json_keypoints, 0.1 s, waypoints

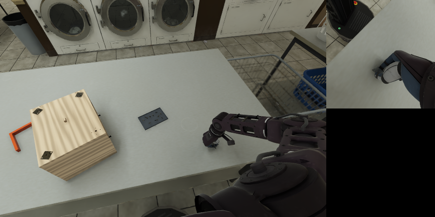R 311 -413 14, -16 -52 -84, 25 80 -55, 0, tips 13 33 103, 14 45 104, 6 38 53, -8 36 47, -18 35 43. Base. Head -26 51. Camera 118 -36 735, 56 -27 -78, -44 -90 0
{"arm": {"points": [330.0, -350.4, 113.9, 308.1, -421.3, 19.1, 313.2, -405.4, 8.1], "thumb": [13.4, 32.7, 103.3], "index": [14.0, 44.8, 104.2], "middle": [5.7, 37.6, 52.8], "ring": [-8.5, 36.2, 46.9], "little": [-18.2, 35.4, 42.6]}, "base": [0.0, 0.0, 0.000], "head": [-0.450, 0.897]}

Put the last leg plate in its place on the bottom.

{"arm": {"points": [330.0, -351.8, 115.1, 307.7, -421.1, 19.1, 313.0, -405.1, 8.4], "thumb": [14.1, 38.8, 101.2], "index": [15.1, 38.8, 102.1], "middle": [5.7, 36.7, 54.5], "ring": [-8.9, 35.7, 47.4], "little": [-17.9, 35.4, 42.5]}, "base": [-0.1, -0.6, 0.000], "head": [-0.448, 0.897]}
